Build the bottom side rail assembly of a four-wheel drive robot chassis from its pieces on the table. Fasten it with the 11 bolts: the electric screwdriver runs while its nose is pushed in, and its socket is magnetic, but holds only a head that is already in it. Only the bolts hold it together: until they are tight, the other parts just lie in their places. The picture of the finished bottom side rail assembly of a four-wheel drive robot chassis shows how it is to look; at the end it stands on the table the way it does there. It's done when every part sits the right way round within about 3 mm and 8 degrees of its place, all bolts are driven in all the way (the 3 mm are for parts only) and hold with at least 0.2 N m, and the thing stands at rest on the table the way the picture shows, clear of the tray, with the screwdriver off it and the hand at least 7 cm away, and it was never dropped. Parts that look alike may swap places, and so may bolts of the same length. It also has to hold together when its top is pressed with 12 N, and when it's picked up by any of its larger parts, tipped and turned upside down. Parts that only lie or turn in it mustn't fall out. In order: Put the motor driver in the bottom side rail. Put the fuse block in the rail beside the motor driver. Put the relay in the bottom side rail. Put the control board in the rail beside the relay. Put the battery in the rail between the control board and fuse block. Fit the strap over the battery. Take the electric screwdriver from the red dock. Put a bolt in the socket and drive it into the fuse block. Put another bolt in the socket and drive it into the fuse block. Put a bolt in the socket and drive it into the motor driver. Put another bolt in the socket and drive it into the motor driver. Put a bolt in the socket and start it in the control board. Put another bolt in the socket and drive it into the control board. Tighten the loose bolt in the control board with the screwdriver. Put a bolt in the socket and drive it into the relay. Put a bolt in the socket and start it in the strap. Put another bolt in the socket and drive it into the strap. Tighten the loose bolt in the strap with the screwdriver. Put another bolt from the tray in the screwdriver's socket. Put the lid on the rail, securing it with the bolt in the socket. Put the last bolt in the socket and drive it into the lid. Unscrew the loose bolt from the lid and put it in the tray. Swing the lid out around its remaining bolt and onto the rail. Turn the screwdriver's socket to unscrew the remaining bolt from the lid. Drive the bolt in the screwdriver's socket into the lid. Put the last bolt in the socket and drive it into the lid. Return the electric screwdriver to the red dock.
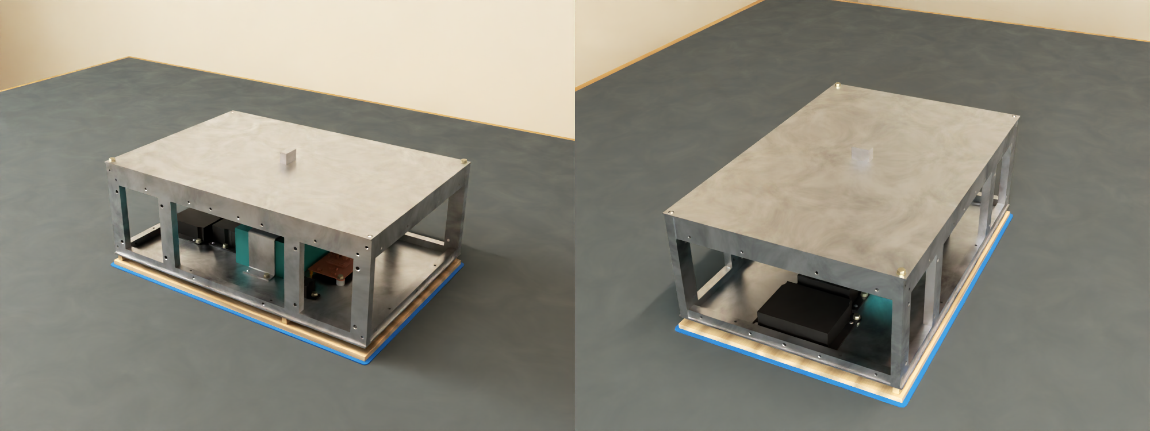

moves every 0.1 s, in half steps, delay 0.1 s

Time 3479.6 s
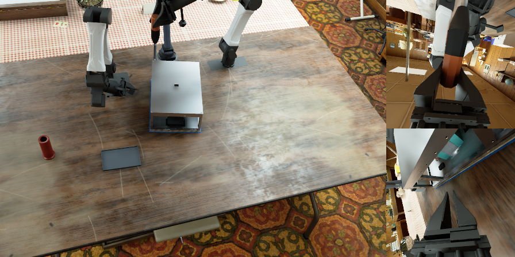C551 R466811547562563546494563423011 L482748580414532461542500409034

hold
hold
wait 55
L487466495
L486468497
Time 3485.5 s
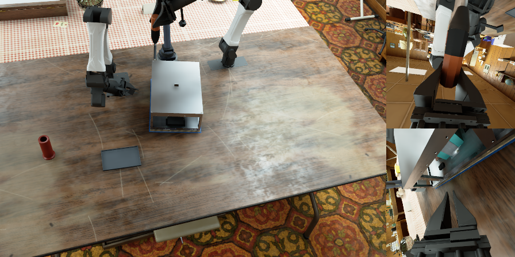C551 R466811547562563546494563423011 L482748580414532461542500409034

L486468497
L486470497
L486468497
L486470497
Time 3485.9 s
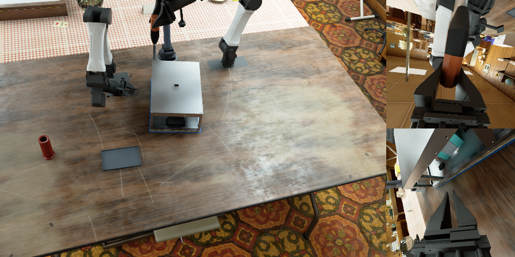C551 R466811547562563546494563423011 L482748580414531460542500409034

L486470497
L486470497
hold
L487464495
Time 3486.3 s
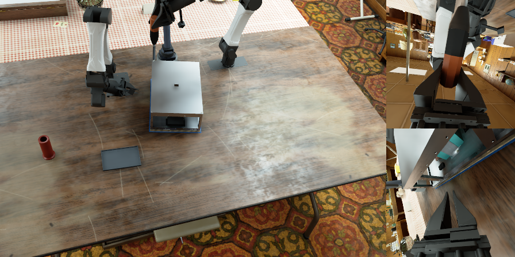C551 R466811547562563546494563423011 L481749580414532460542500409034

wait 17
L487462495
hold
L487462495
L487464495
L487466495
L487470495
L489472495
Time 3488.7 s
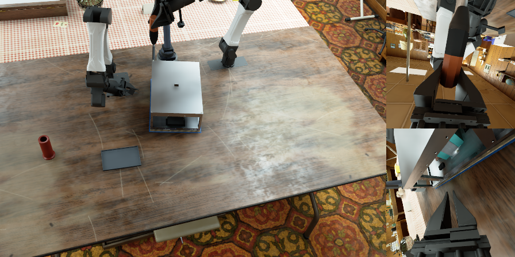C551 R466811547562563546494563423011 L481750580414531460541499409034

L489470495
hold
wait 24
L490466493
L491466491
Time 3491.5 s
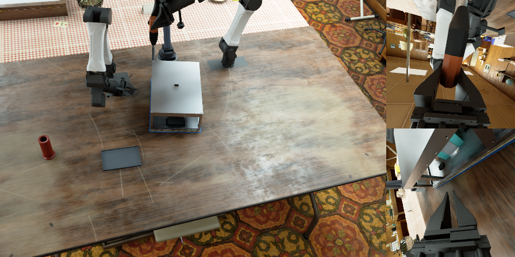C551 R466811547562563546494563423011 L480751580414532460542499409034

L491466491
L489464490
L491464491
L490464493
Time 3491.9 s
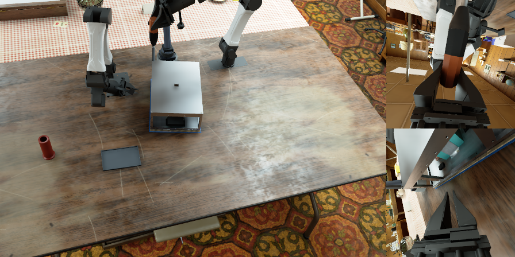C551 R466811547562563546494563423011 L481751580414532461541500409034

L487464494
L487464495
L487464495
L487462495
L487464495
L489464495
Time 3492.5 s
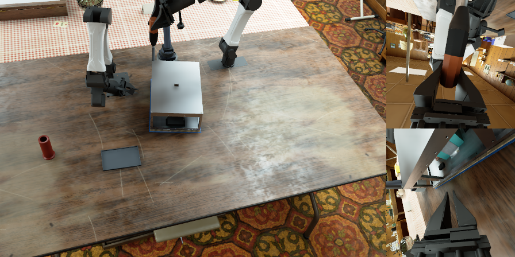C551 R466811547562563546494563423011 L480751580414532461542500409034

hold
hold
hold
hold
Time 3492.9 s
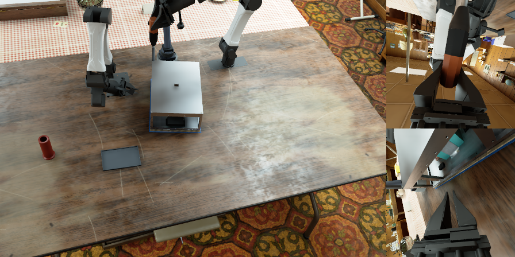C551 R466811547562563546494563423011 L480751580414532460542500409034

hold
hold
hold
hold
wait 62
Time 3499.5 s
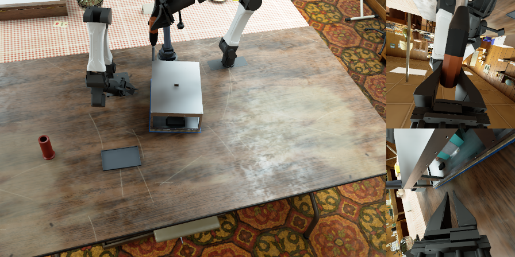C551 R466811547562563547494563423011 L480751580414532460542500409034

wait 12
L488468496
L492472498494498513500
L496490500497498505500
L503516504503500495500
L514546507509500482500
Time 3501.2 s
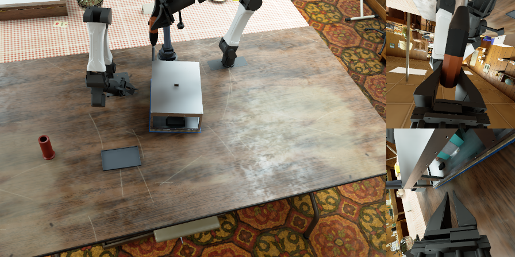C551 R466811547562563547494563423011 L481751580414531460542500409034

L529578514515500470500
L540598518520500461500
L547608522523500455500
L549608523523500455500
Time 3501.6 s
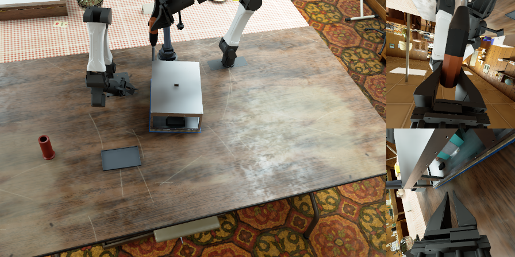C551 R466811547562563547494563423011 L480752580414532460542500409034

hold
L548606524
hold
L540590518519500462500
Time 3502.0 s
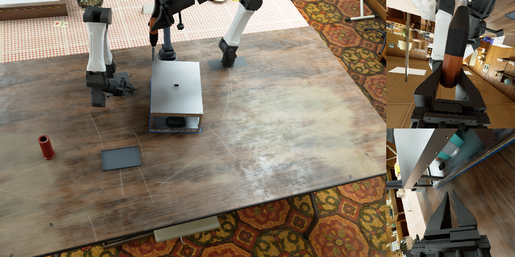C551 R466811547562563547494563423011 L481752580414531459543500410034

L523560512513500475500
L507532508506502487500
L500506504502502496500
L496488503498500504500
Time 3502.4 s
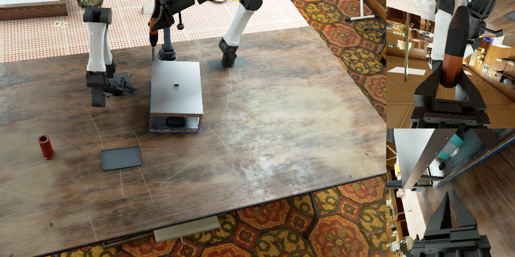C551 R466811547562563547494563423011 L481752580414531459543500410034

L494478499495500509500
L490476497495502511500
L490476497
hold
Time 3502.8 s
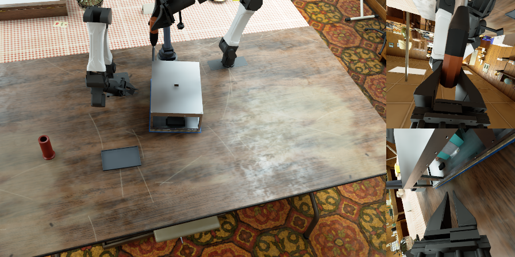C551 R466811547562563547494563423011 L481752580414531459543500410034

L489478499497500510500
hold
hold
hold
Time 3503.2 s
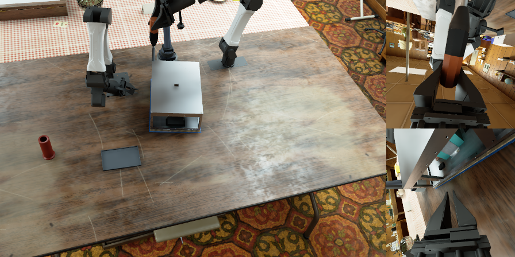C551 R466811547562563547494563423011 L481751580414531459542500409034

hold
hold
hold
hold
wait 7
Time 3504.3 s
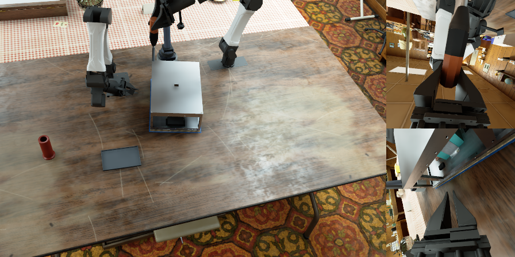C551 R466811547562563547494563423011 L481751580414531459542500409034

hold
hold
hold
hold
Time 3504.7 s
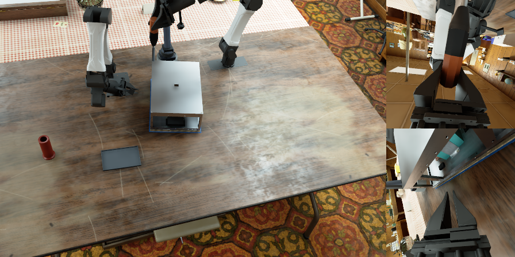C551 R466811547562563547494563423011 L481751580414531459542500409034

hold
hold
hold
hold
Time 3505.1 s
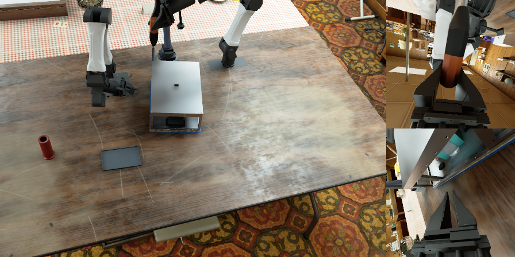C551 R466811547562563547494563423011 L481751580414531459542500409034

hold
hold
hold
hold
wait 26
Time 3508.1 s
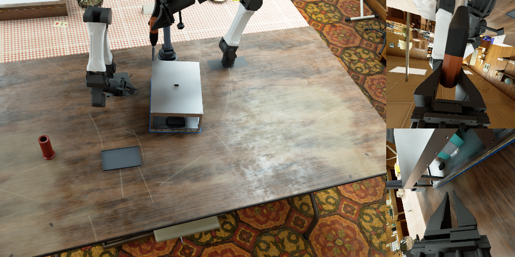C551 R466811547562563547494563423011 L481751580414531459542500409034

hold
hold
hold
hold
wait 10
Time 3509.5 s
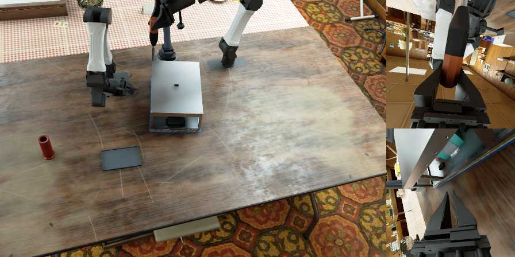C551 R466811547562563547494563423011 L481751580414531459542500409034

hold
hold
hold
hold
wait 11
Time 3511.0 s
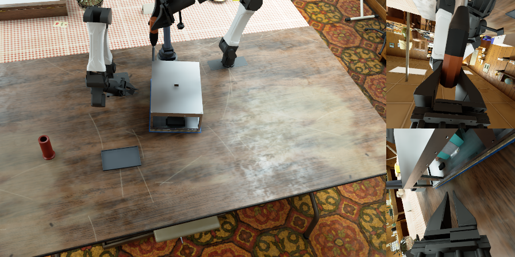C551 R466811547562563547494563423011 L481751580414531459542500409034

hold
hold
hold
L489476495
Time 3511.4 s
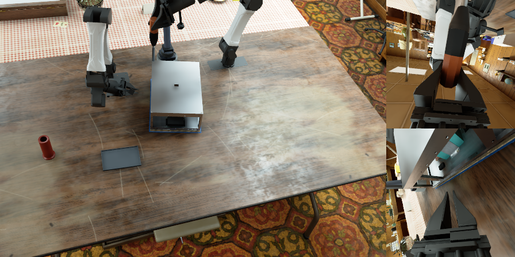C551 R466811547562563547494563423011 L481751580414531459542500409034

L491480495495500509500
L499504502500502500500
L511532505505502489500
L523562512512500477500
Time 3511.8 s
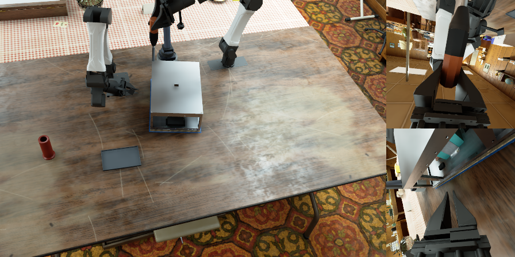C551 R466811547562563547494563423011 L481752581414531460542499409034

L536588518518500464500
L544600520520500456500
L548608524522500453500
L549606523
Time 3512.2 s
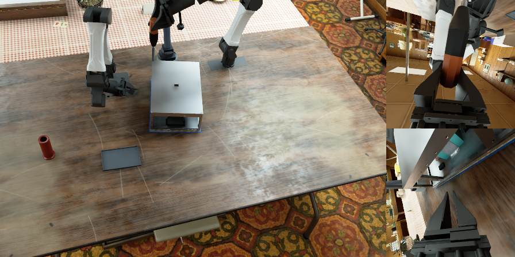C551 R466811547562563547494563423011 L481752580414531460542500409034

hold
L549604523521502454500
L547604522
hold
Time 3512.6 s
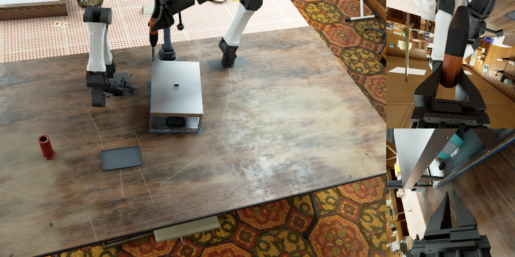C551 R466811547562563547494563423011 L481753580414531459543500410034

hold
hold
hold
hold
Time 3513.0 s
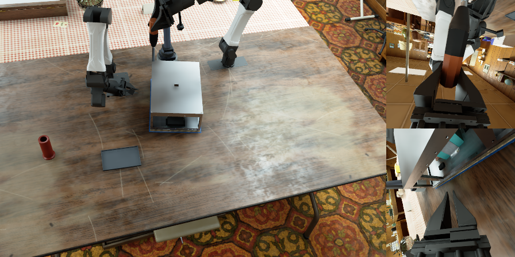C551 R466811547562563547494563423011 L480753580414531460542500409034

hold
hold
hold
hold
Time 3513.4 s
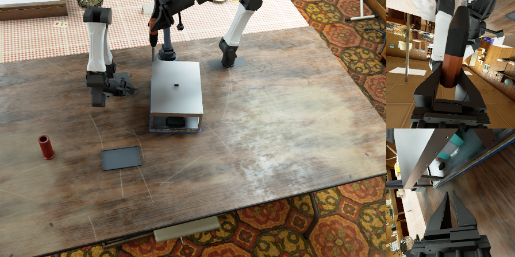C551 R466811547562563547494563423011 L480753580414532460542500409034

L550602525
hold
L549600523
hold
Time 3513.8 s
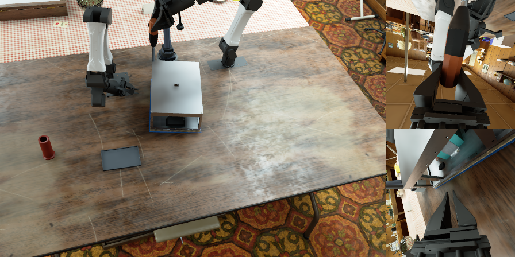C551 R466811547562563547494563423011 L481753580414531459543500410034

L548602524
hold
hold
hold
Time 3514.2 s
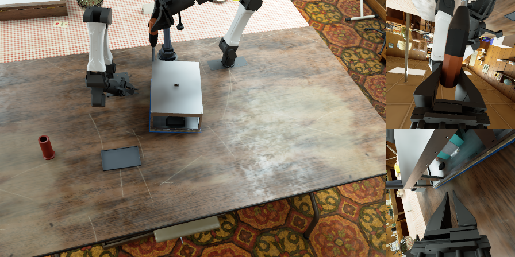C551 R466811547562563547494563423011 L481753580414531459543500410034

hold
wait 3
L550604525
hold
L548604524
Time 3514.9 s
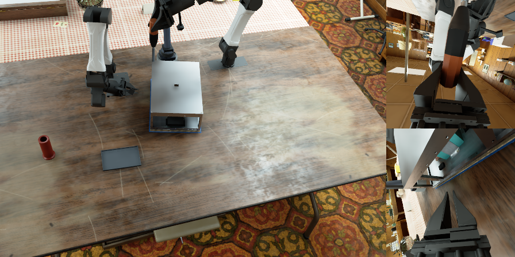C551 R466811547562563547494563423011 L481753580414531459543500410034

hold
hold
hold
L547602526
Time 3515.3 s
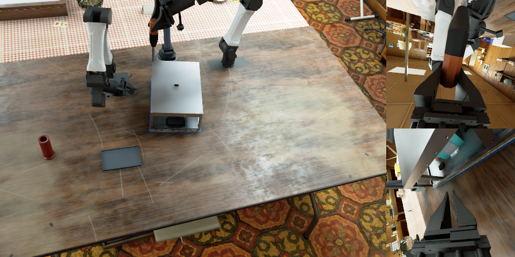C551 R466811547562563547494563423011 L481753580414531459543500410034

hold
hold
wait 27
L540584518516502463500
L523554512512502477500
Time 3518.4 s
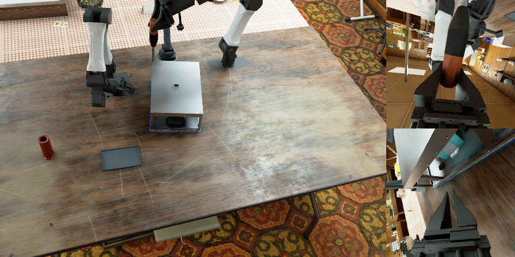C551 R466811547562563547494563423011 L481753580414531459543500410034

L512526508506502487500
L501504507502502496500
L496486504498502504500
L491470500496502512500
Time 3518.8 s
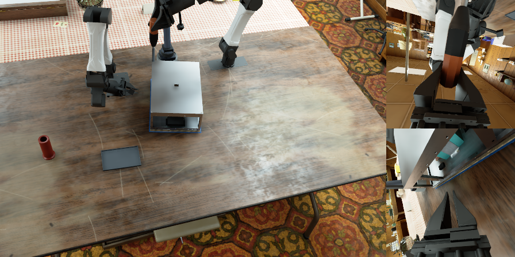C551 R466811547562563547494563423011 L481752580414531460543500409034

L491466500495502513500
hold
L495486502499502506500
L501516507504502496500
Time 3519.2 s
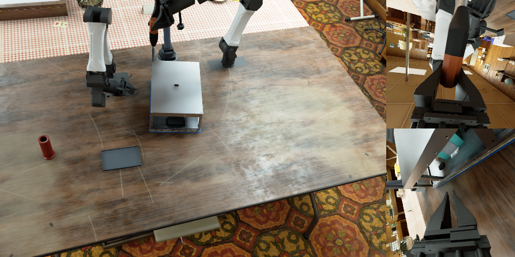C551 R466811547562563547494563423011 L481752580414531460542500409034

L512544513508502484500
L525574517514502473500
L537596521519502462500
L548614524523500454500
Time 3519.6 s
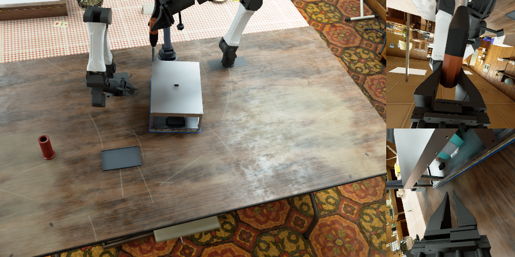C551 R466811547562563547494563423011 L481753580414531460542499409034

L553616529525502450500
L554614527
L553614529
hold
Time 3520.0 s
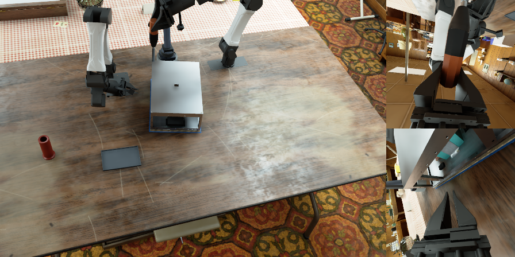C551 R466811547562563547494563423011 L481753580414531459543500410034

hold
hold
hold
hold
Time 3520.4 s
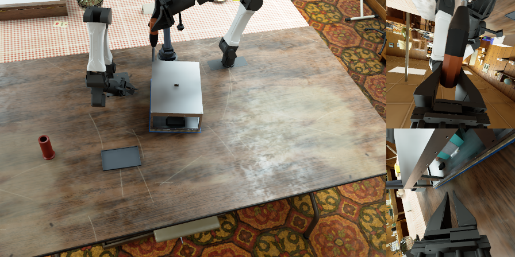C551 R466811547562563547494563423011 L481753580414531459543500410034

hold
hold
hold
hold
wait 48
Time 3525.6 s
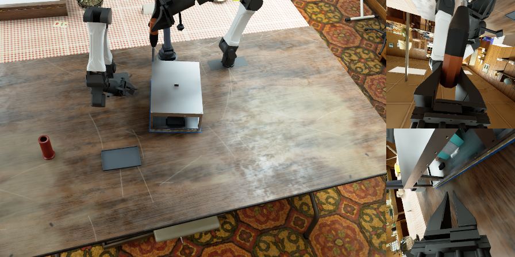C551 R466811547562563547494563423011 L481753580414531459543500410034

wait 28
L549604527523502455500
L534578517517502466500
L518548509511502479500
L506522505505502489500
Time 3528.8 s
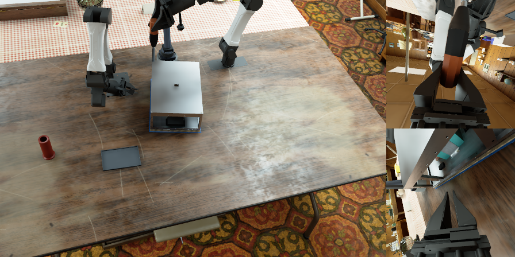C551 R466811547562563547494563423011 L481753580414531460542500409034

L499500502503502499500
L494480499499502506500
L488466496496502512500
L487464498494502513500
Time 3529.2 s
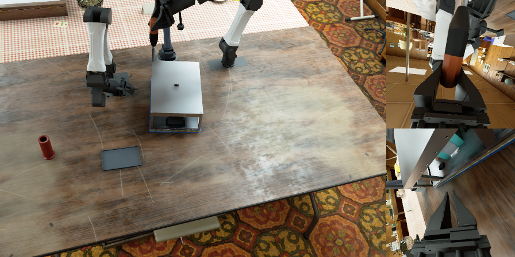C551 R466811547562563547494563423011 L481752580414531460542500409034

L487460498
L489454495
L491446495493500514500
L492440498
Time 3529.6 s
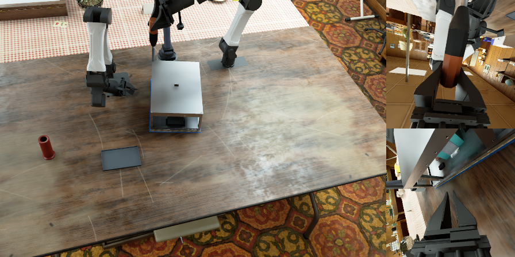C551 R466811547562563547494563423011 L480752580414532460542500409034

L493444496
L491452495
L491458495
hold
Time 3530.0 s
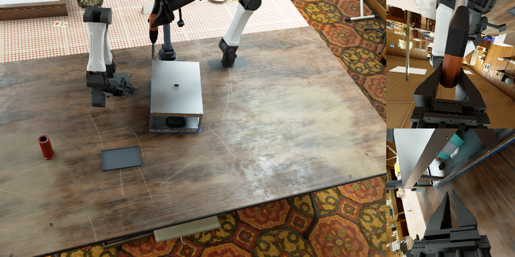C551 R466811547562563547494563423011 L481748580414531460542500409034

hold
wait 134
L489466495
R499498497498500499500 L492464494
R498494495496498498500 L496460489493498514500
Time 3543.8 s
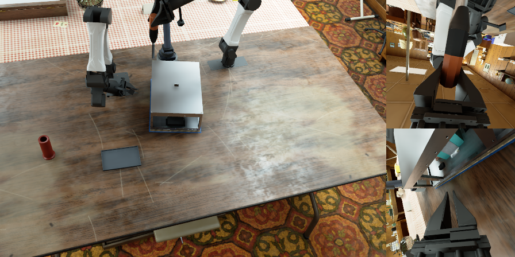C551 R466811547562563547494563423011 L480747580414531460542500409034

R498486490491496495500 L508454479493494514500
R498480486484492492500 L523446467494490513500
R501474480476488490500 L542440456494484513500
R504470479471484487500 L556436447494480513500
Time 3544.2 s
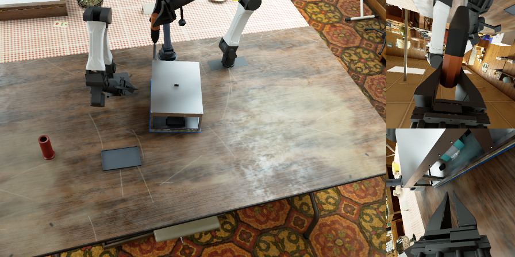C551 R466809546562564545497559419011 L483745578415531457545500411034

R504468479466482487500 L557440446495478511500
R506468483466480487500 L550444449493480510500
R507470486465480489500 L540450460492484512500
R506470487465480489500 L528454471491488513500
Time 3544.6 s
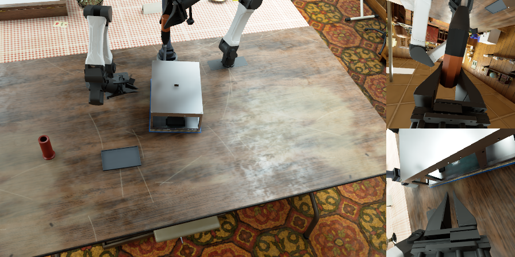C551 R466803542563568537510540409011 L494740569422532446557500418034

R505472491467478490500 L513460482
R506472492467478490500
R505474494466476492500 L495464493492500512500
R504476496463476493500
